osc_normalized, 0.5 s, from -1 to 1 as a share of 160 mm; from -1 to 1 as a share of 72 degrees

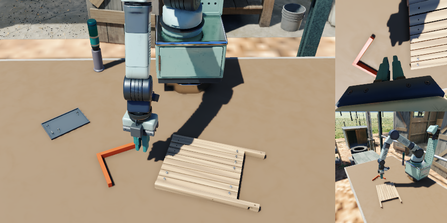R 445 -167 81, 4 0 -100, 27 96 1, 13. Camera 1209 -91 915, -74 0 -67, 1 100 0

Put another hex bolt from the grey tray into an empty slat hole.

[-0.259, -0.443, 0.058, 0.104, 0.165, -0.409, 0.72]
